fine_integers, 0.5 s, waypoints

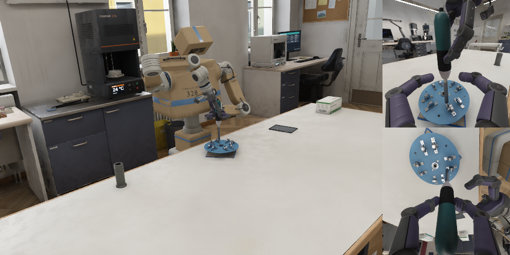R 390 -129 198, 13 36 -93, -94 35 0, 24, tips 0 -19 145, 0 21 145. L 366 -111 164, 74 -68 0, -68 -74 0, 45, tips 0 31 130, 0 -30 131. Base. Camera 1536 -1216 643, -75 59 -31, 63 77 -7
39008,-12913,19784,-16024,23069,3196,2389,0,-1930,14536,0,2119,14548,36603,-11062,16364,17907,-6948,17825,4454,0,3084,13004,0,-3030,13064,0,0,0

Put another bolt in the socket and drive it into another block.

38911,-12929,19841,-16025,23063,3199,910,0,796,13226,0,-1883,12293,36607,-11069,16360,17901,-6954,17831,4447,0,3075,13075,0,-3041,13055,0,-5,-4
